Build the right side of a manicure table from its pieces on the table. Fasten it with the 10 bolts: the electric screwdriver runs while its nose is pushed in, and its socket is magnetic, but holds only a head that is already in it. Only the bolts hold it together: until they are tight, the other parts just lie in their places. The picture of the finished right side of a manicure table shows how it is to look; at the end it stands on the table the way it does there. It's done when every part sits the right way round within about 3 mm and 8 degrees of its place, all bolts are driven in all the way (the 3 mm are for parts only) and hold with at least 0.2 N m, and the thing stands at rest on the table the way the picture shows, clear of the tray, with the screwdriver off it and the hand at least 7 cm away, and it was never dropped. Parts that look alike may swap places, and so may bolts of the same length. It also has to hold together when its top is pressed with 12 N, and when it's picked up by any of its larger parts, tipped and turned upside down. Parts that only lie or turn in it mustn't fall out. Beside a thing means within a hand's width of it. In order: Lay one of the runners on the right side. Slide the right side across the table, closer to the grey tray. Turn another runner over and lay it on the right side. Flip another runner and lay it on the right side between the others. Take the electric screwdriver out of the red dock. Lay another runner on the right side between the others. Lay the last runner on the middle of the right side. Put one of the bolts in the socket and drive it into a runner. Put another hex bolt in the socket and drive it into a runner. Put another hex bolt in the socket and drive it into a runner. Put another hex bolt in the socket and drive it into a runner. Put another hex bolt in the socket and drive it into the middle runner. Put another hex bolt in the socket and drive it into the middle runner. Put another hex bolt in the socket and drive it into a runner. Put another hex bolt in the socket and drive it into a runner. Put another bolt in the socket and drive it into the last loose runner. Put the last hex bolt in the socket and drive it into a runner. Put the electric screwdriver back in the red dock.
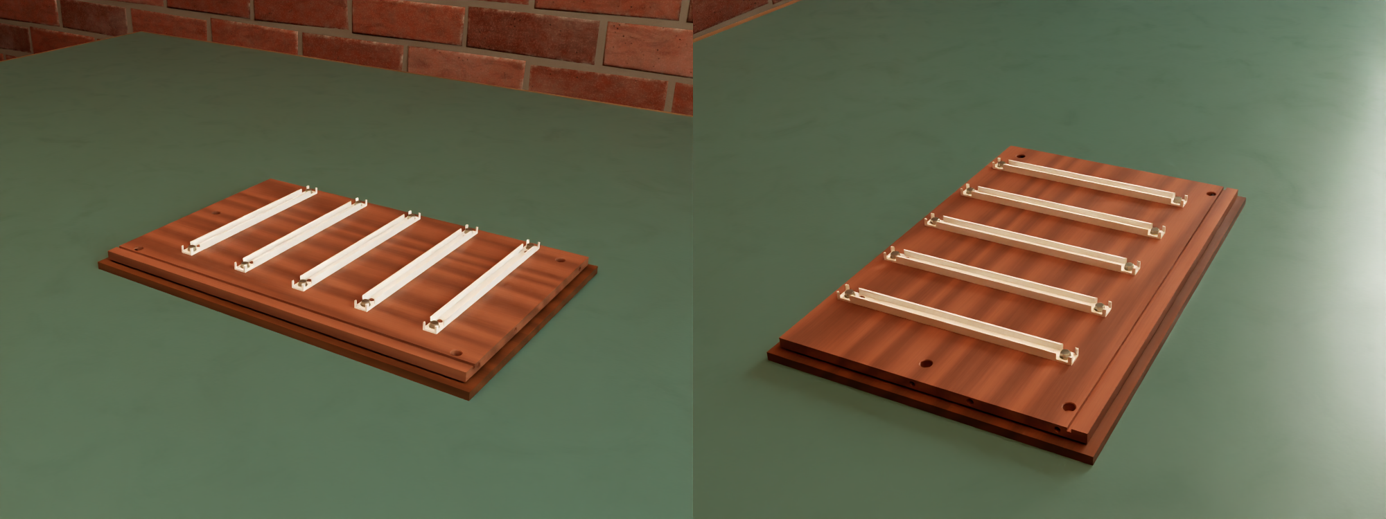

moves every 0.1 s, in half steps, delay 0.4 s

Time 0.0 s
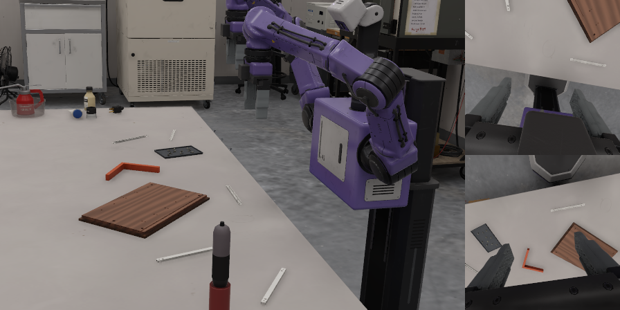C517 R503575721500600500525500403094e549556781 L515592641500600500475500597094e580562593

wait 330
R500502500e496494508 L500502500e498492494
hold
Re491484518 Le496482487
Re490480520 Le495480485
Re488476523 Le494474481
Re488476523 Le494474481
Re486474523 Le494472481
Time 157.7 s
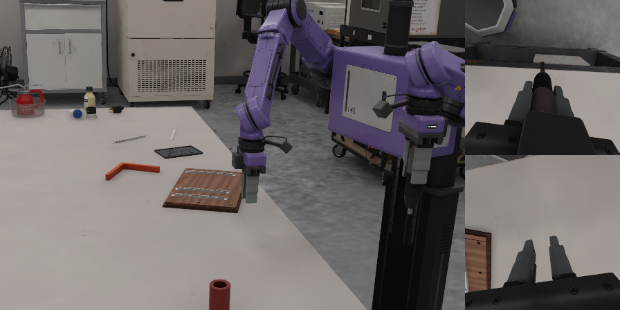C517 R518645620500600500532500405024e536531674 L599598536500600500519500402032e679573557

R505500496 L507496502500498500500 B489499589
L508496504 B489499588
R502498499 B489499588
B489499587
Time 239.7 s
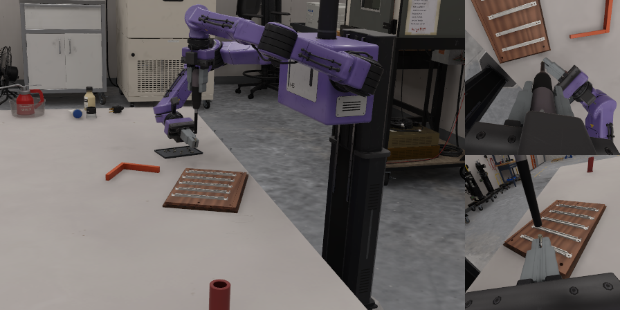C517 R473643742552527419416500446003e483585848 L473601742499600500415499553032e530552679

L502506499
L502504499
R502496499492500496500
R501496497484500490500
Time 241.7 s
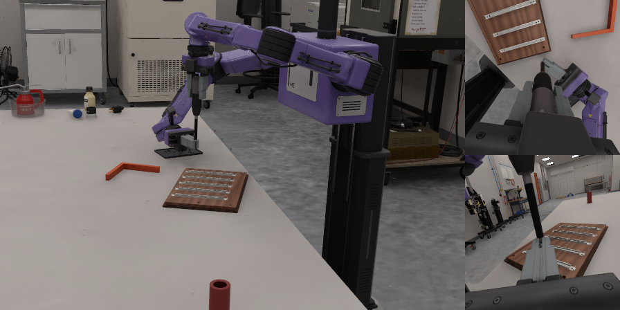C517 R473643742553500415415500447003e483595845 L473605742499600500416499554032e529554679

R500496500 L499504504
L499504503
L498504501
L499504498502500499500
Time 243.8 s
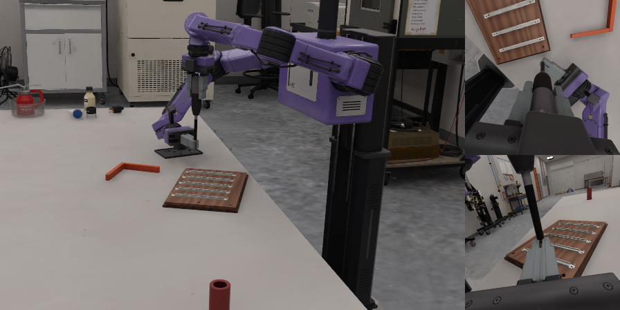C517 R473643742553502415415500447003e483595845 L473605742499600500416499554032e529554679

hold
L502494499500500500500
hold
hold
R497502509 L505496494
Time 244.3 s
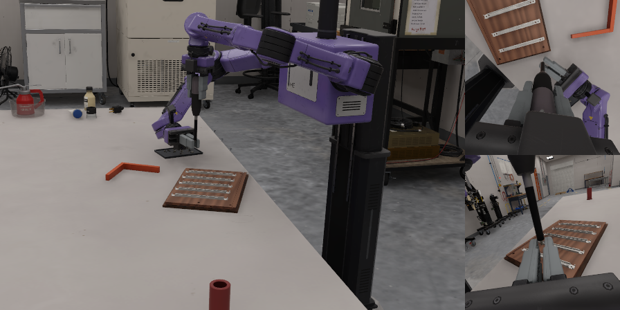C517 R473643742553502415415500447010e483595845 L473605742499600500416499554032e529554679

R488504523 L509492489
R481508539502500512500 L523496478499500498500
R478510551504498526500 L539502469
R482514558509494550500 L561518460
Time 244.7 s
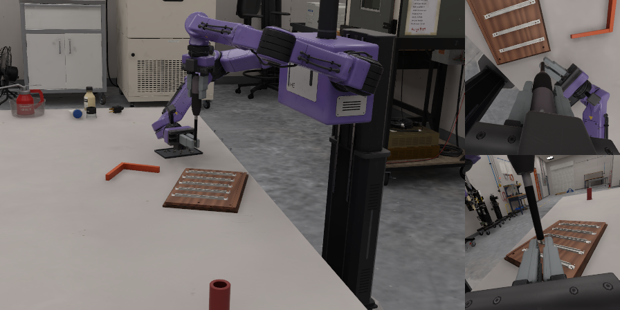C517 R473643742553501415415500447010e483595845 L473605742498600500416499554032e529554679

R487516560514490571504 L579532452
R492520563518482591500 L594546445
R492522569520474603497e529444560 L603552441499500498500
R492524574523462608500 L600554444
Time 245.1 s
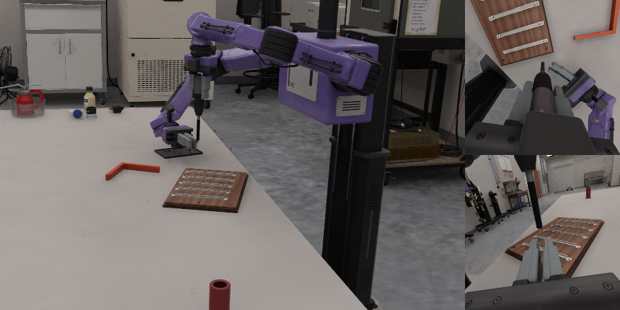C517 R470644748553507416416493446009e485592849 L477605739499600500416499554032e532554672

R489524579525454605500 L589554449501500496500
R488520581530444602500 L565548461
R486520584534436594500 L542542474
R486516584538430589500 L521532485
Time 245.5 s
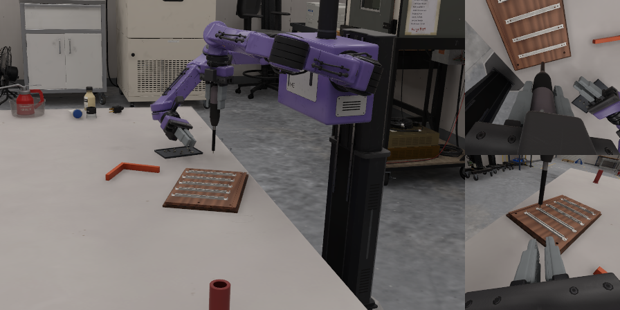C517 R468648759549542424435459436010e489583859 L493613730498600500416499554032e540558657

R484514584542424581505e519480519 L508520493
R484512584548420573500
R484514583551420564500 L500504500
R485516572550428552497
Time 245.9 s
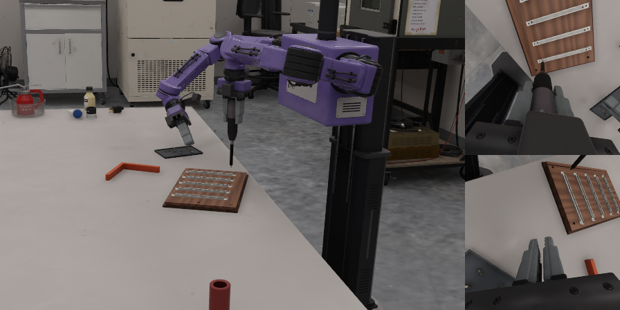C517 R466652773534578447489447416010e494576865 L503621723500600500416500554032e545562650

R487522559544440539500
R492528540531458524500
R497532524519476513500
R500528513510488505500
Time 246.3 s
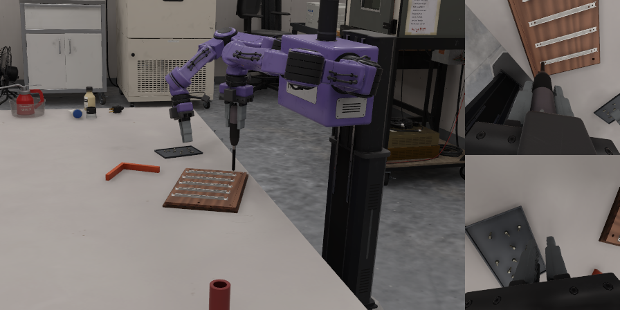C517 R464654787512597481546477414015e495574867 L504623723500600500416500554032e545563650

R502520506
R501512502e497510499
R502506499
R502504499
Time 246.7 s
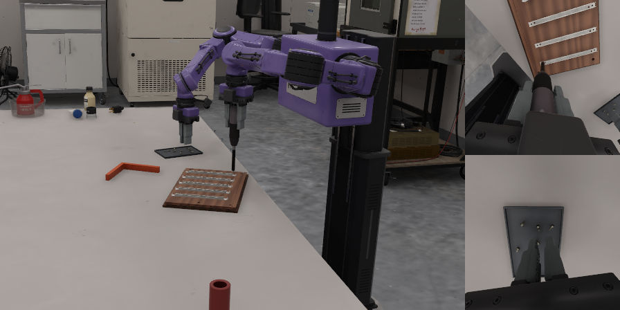C517 R462659793500600499567499426012e494573865 L504623723500600500416500554032e545564650

hold
hold
hold
hold
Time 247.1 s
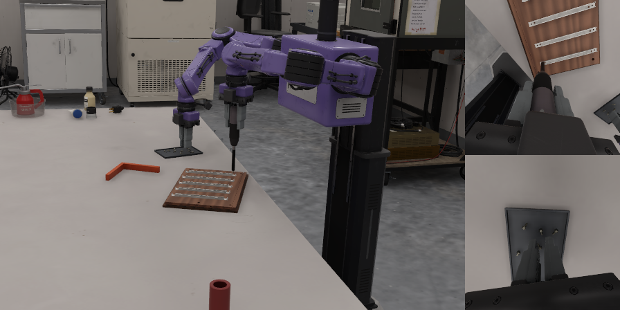C517 R462661794500600500568500427012e493575865 L504623723500600500416500554032e545564650

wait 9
L503500503
R501500502 L506504506
R504502505 L507508508
R509504508 L504510507
R517508514 L504510505
R522510518 L503508503
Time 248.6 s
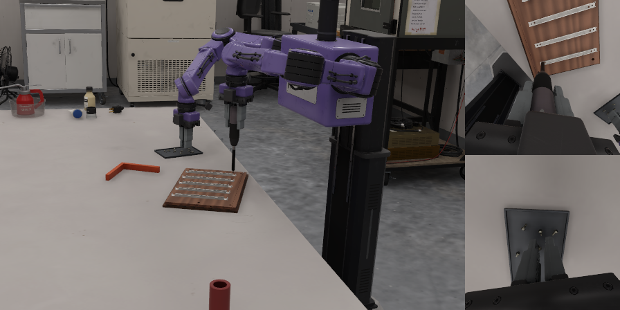C517 R462661794500600500568500427012e493575865 L504624723500600500416500554032e545564650

R523514520 L503508501
R522514516 L502506499
R514514512
R509514508
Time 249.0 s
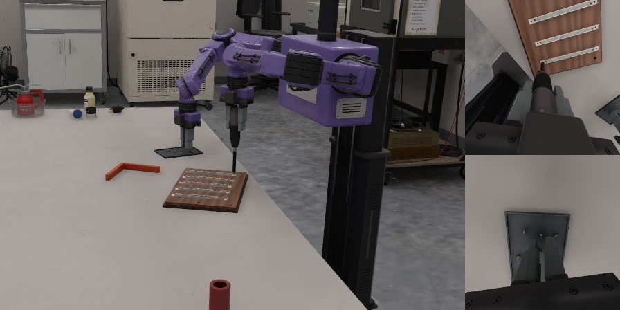C517 R464662795500600500568500427012e495575867 L505626724500600500416500554032e544565651

R504512505
hold
hold
R502500499
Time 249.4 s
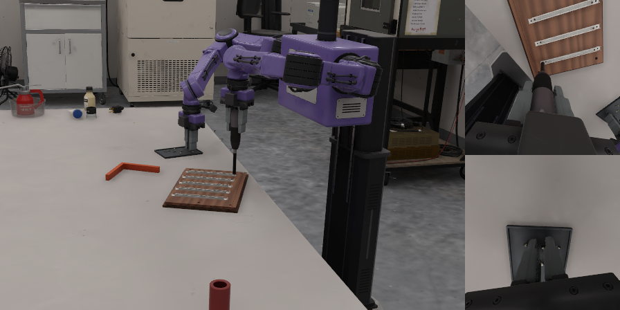C517 R467664798500600500568500427012e497576869 L505627724500600500416500554032e544565651

hold
hold
R500500500
hold
hold
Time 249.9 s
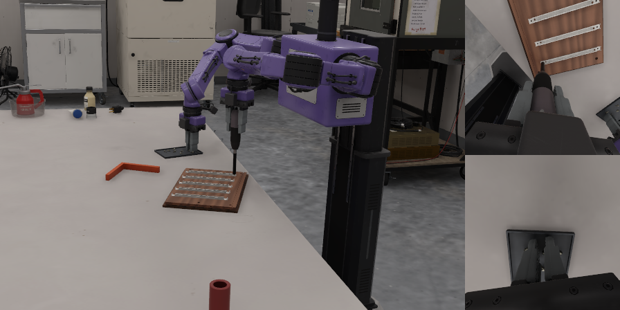C517 R468666798500600500568500427012e497577869 L505627724500600500416500554032e544565650

R500500500500500500497
hold
hold
R500500500500500500497
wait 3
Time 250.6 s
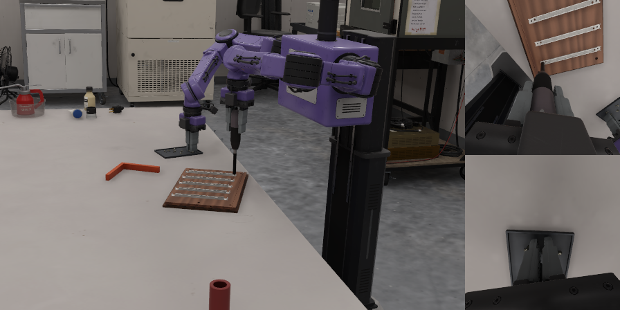C517 R467666798500600500568500427009e497577869 L505627724500600500416500554032e544565651

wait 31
R500498500
R500494500
R499488496500502500500
R493484490500506500500
R482484483500512500500
R469490474500520500500
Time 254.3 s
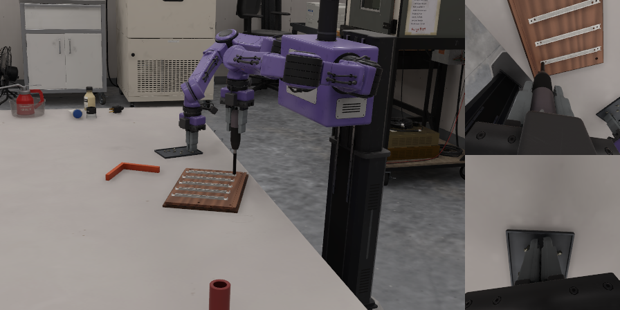C517 R467665798500600500568500427006e497577869 L505627724500600500416500554032e544565651

R458494467500528500500
R452498461500532500500
R451500459500532500500
R455500457500530500500e464498453
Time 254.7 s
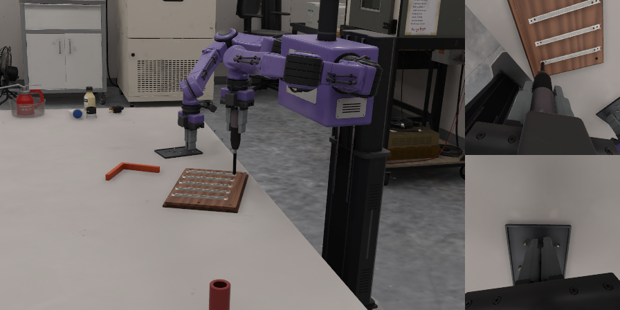C517 R465663796500600500563500423006e495575867 L505627724500600500416500554032e544565651

R461502462500528500500
R470506472498520501500
R480510483498514501500
R491512492 L501498502
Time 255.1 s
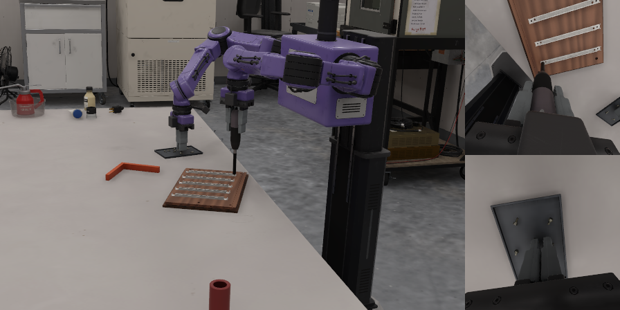C517 R457663789501600501548500412006e488573858 L505627724500600500416500554032e544565651

R497512499
hold
R500504500501500502504
R500500500
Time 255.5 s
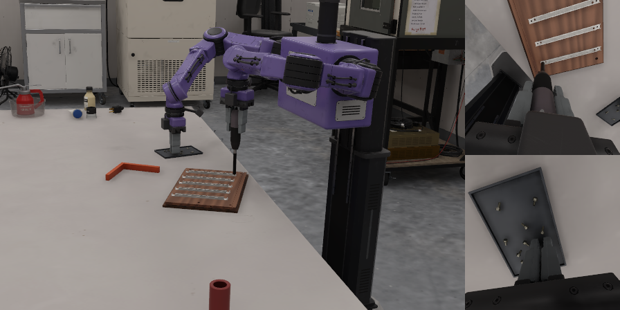C517 R453664785501600500539500408006e485574854 L505627724500600500416500554032e545566651

hold
hold
hold
R497498499
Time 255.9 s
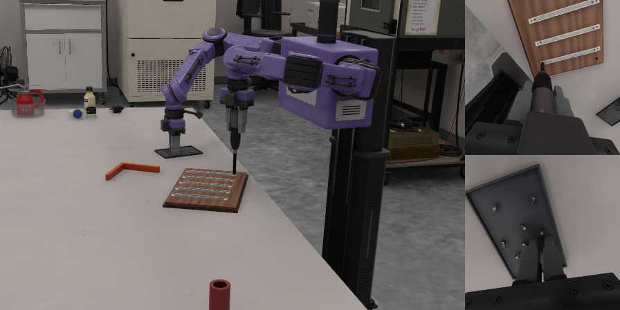C517 R453665785500600500539500408010e485574853 L505627724500600500416500554032e544566651

R492498496
R486498494
R481498491
R479500492
R479500494
R481502493
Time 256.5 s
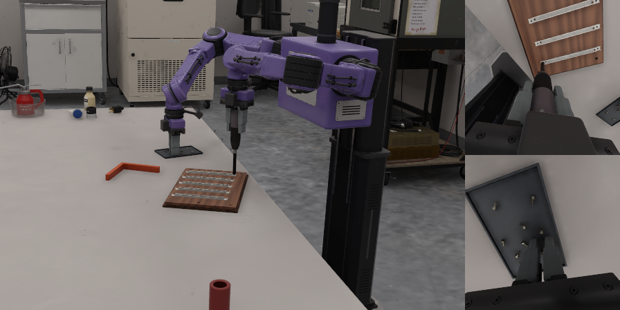C517 R452665785500600500539500408010e485574852 L505627724500600500416500554032e544566651

R484502495
R490502495
R495500497
hold
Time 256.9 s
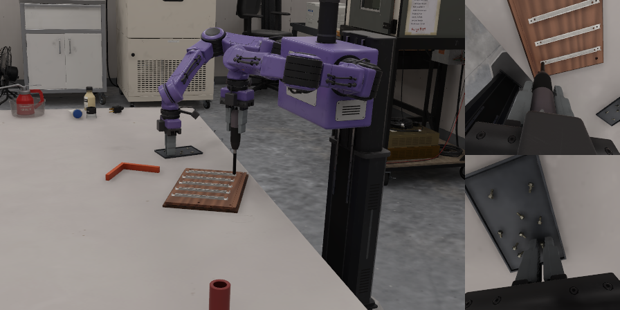C517 R449665784500600500539500408010e484574851 L505627724500600500416500554032e544566651

hold
hold
hold
hold
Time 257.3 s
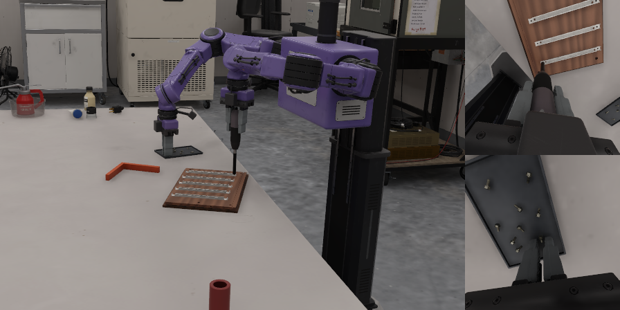C517 R447666783500600500539500408010e483574849 L505627724500600500416500554032e544566651

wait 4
R500500500500500500497
hold
hold
R500500500500500500497
hold
hold
hold
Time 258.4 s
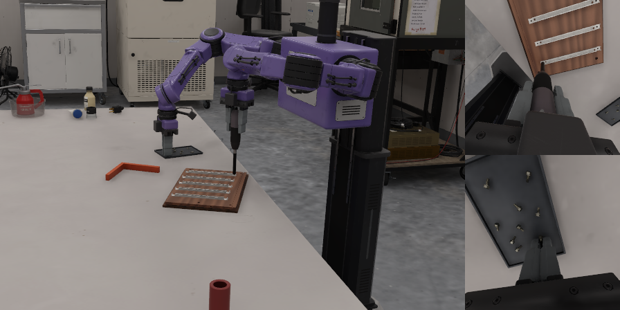C517 R447666783500600500539500408005e483574849 L505627724500600500416500554032e544566651

hold
R503500501500500500509
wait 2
R500500500
hold
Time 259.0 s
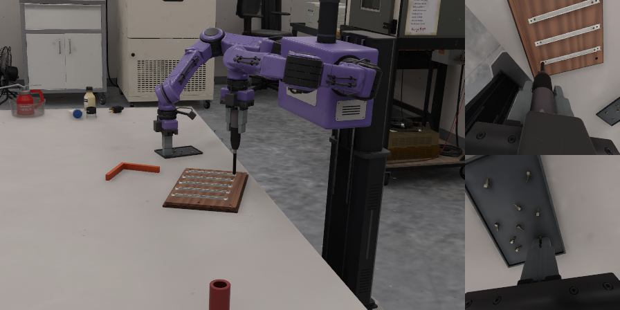C517 R447666783500600500539500408002e483574849 L505627724500600500416500554032e544566651

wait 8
R500496500 L502500499
R502488499 L502502499
R503476497 L502504499
R506462494497504497500 L503508501
R514458483492514494500 L503512501
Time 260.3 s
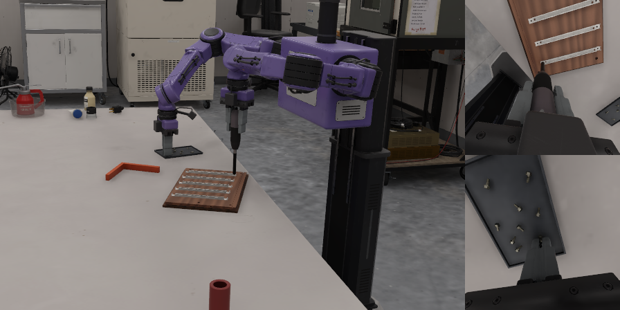C517 R447666783500600500539500408003e483574849 L505627724500600500416500554032e544566651

R528464462483530486500 L501518502
R547476437474548477500 L500518500
R566486410466566465500e501512504 L500516500
R582492393460580452500
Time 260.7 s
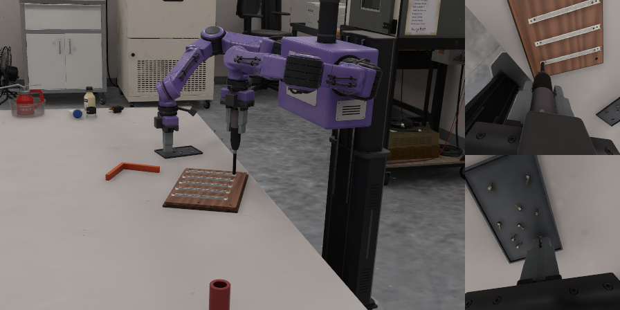C517 R448660782501600498537498407003e484572850 L505627724500600500416500554032e544566651

R591494382459586442500
R592492379462588432500 L500516500
R590492380466584425500e493538490
R587492383470578417500 Le499508498
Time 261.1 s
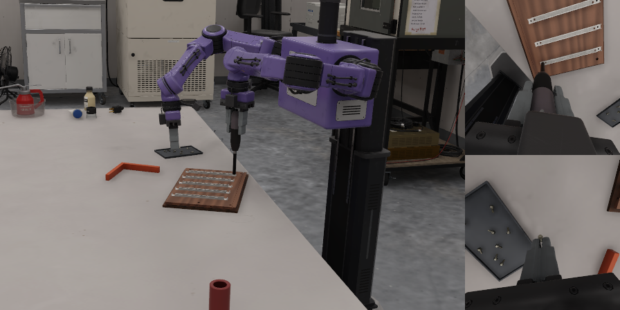C517 R458657769514597479502479402003e484572850 L505628724500600500416500554032e544567651

R582492386473570414500e490558482
R572496396479560419500
R560514416485548431500
R544524438488532449500
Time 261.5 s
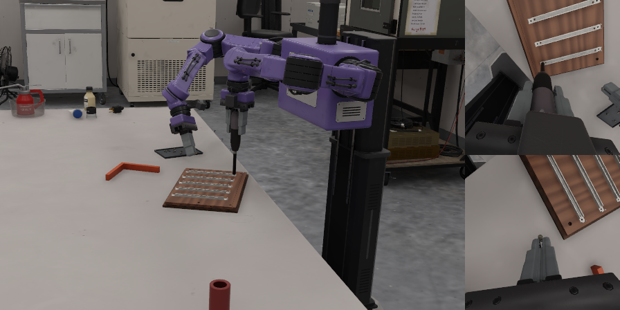C517 R474656749534579449446472421003e482577848 L505628724500600499416500554032e544567651

R524528463492520469500
R511524482
R504516492
hold
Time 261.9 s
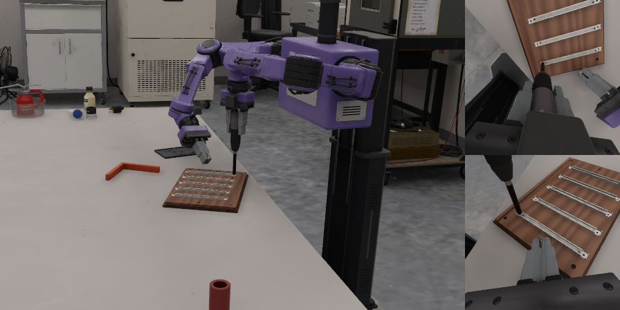C517 R485657734545557431418495443003e480587843 L505628724500600500416500554032e544567651

hold
hold
hold
hold
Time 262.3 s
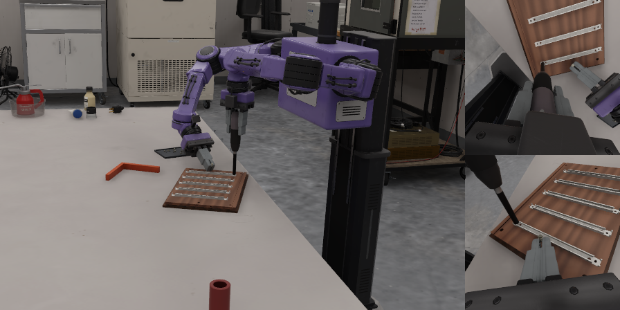C517 R486660732545553428415499447003e480590842 L505628724500600499416500554032e544567651

hold
hold
hold
hold
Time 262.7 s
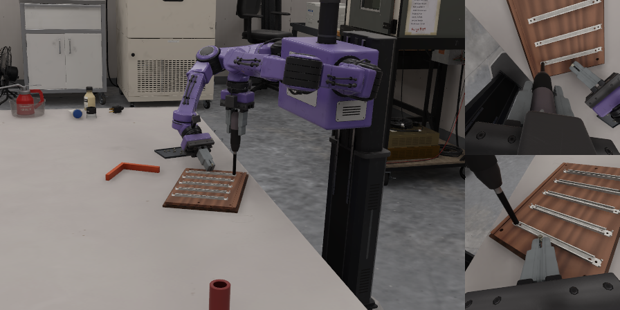C517 R486660732545553428415499447003e480590842 L505629724500600499416500554032e544567651

hold
hold
hold
hold
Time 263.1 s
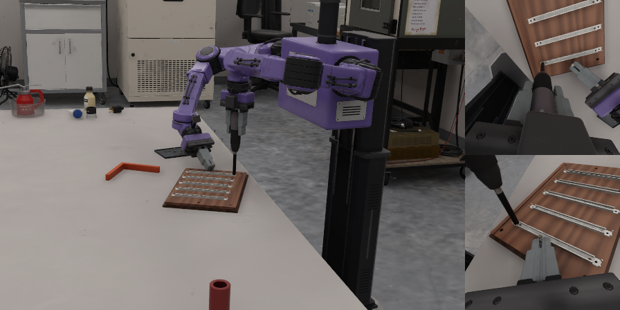C517 R486660732545553428416499447003e480590842 L505629724500600500416500554032e544567651

hold
hold
hold
hold
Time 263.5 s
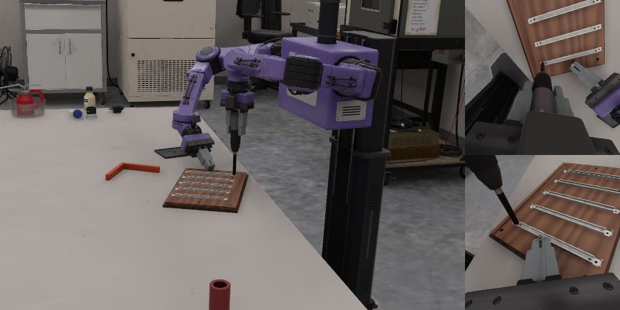C517 R486660732545553428416499446003e480590842 L505629724500600500416500554032e544567651

hold
hold
hold
hold
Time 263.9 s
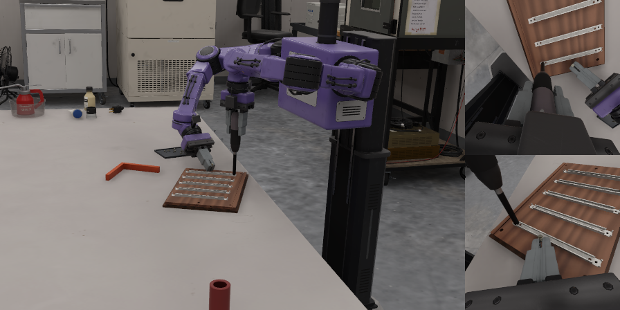C517 R486660732545553428416499446003e480590842 L505629724500600500416500554032e544567651

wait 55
L500504500502496499500
L499498498502494499500
L497492499502494499500
L497490499
L498486501
L496476501500498500500
R500500500 L490460507
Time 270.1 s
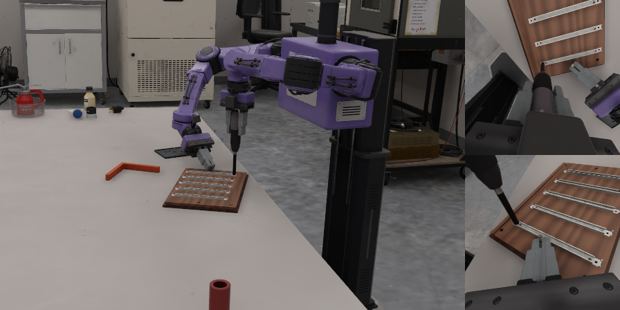C517 R486660732545553428416499446003e480590842 L505628724500600500415500552032e544567651

R498496501500500500500 L477450513
R495486504497500499500 L457438524500502500500
R488472508494500495500 L439432534
R475456520487500492500e516508531 L424426545
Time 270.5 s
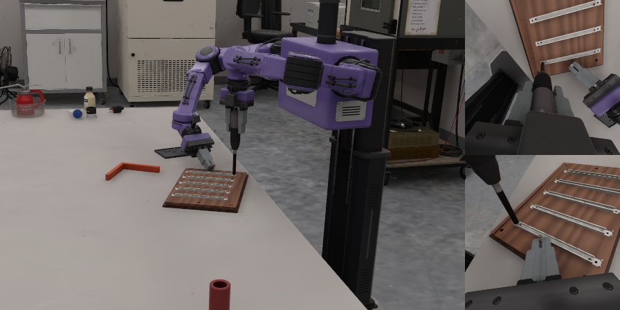C517 R486660732545553428416500446003e480590842 L504626724500600500414500551032e544565651

R460444533479500486500 L414424552501502502500
R449436543471500482500 L409422558501504502500
R443438545469500480500 L411424557
R451448538472500484500 L421432548
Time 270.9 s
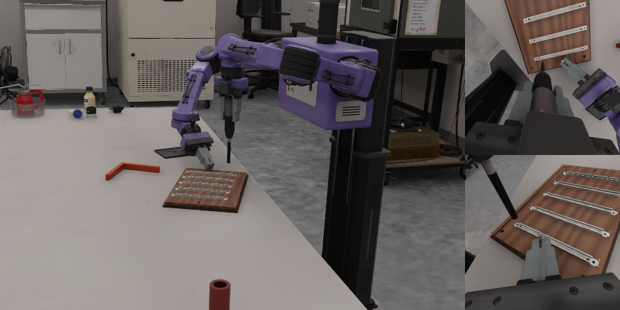C517 R485657732546551427416500446003e481590844 L497616728501600500414500551032e540559658

R467462529479500488500 L434442537501502502500
R484478516487500493500 L453460525
L473476513
L487488504
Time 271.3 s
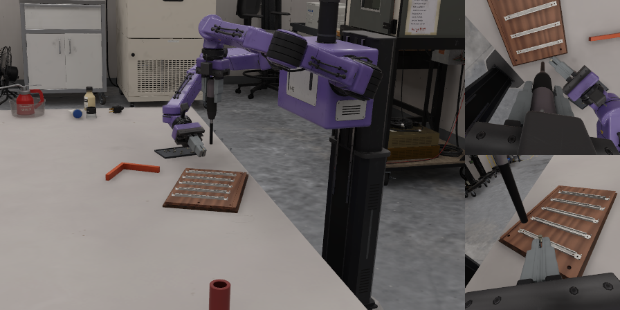C517 R477647739550535421415500447003e485592850 L482603737501600500415501553032e533552674

R500500500
hold
hold
hold
